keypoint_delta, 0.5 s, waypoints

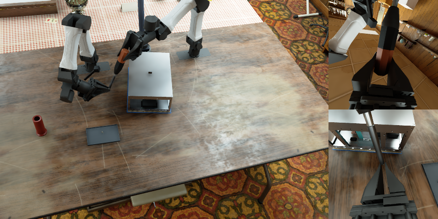R -165 1224 1094, 81 58 10, 23 -16 -96, 10. L -97 1047 1135, -63 -9 -77, 76 12 -64, 34. Camera 2071, 7 78 63, 100 -9 0

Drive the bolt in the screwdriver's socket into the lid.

R500500500500499499500499500 L500500500492498507509501493
